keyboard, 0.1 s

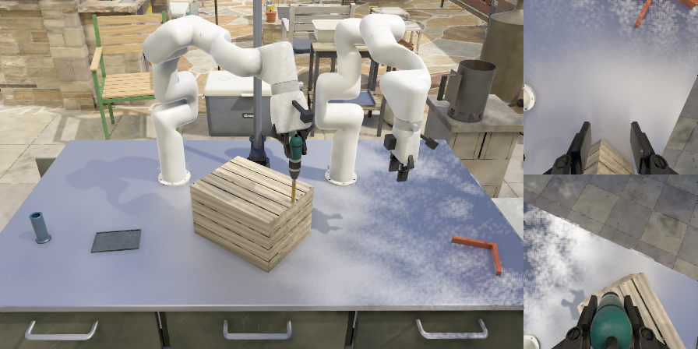R 93 603 1096, 18 90 -39, -90 -1 -44, 34. L 419 727 1183, 0 100 0, 18 0 -98, 50. Camera 976, 0 53 85, 100 0 0

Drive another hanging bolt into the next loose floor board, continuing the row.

R> a1 r3 x34
